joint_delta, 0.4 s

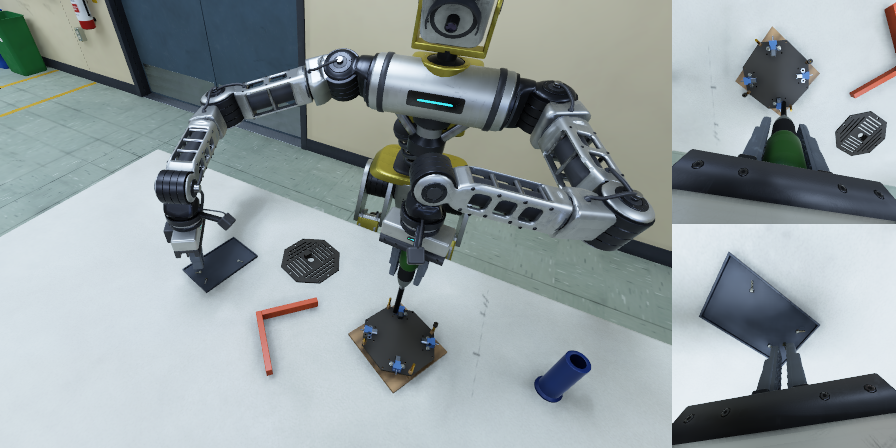R joints 54 64 -59 86 -106 86 -100, 454 -419 45, 1 -3 -100, 88 47 -1, 9. L joints 81 20 -77 99 -97 100 67, 418 30 157, 1 0 -100, -17 -99 0, 36. Torso joints 359. Base. Camera 856 24 658, -70 -21 -68, -32 95 4

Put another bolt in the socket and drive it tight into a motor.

R500500500499500500499501 L499490491490495501502490 B500500500
